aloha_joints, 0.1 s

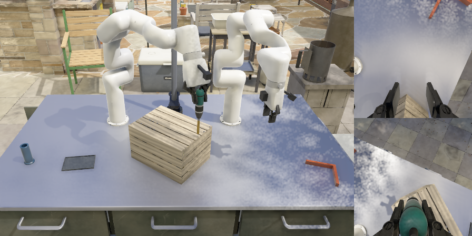R joints 41 8 8 90 -13 60 -152, 485 103 386, 39 18 -90, 43 -90 1, 34. L joints 1 -24 -15 136 -7 67 -91, 401 431 249, 0 0 -100, 98 17 0, 50. Camera 1581 5 976, -85 1 -53, 1 100 0
[0.015, -0.417, -0.266, 2.372, -0.114, 1.176, -1.581, 0.57, 0.722, 0.133, 0.143, 1.578, -0.230, 1.040, -2.652, 0.38]

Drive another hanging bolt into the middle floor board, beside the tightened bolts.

[0.015, -0.417, -0.266, 2.371, -0.114, 1.177, -1.581, 0.57, 0.721, 0.133, 0.144, 1.586, -0.231, 1.034, -2.650, 0.00]
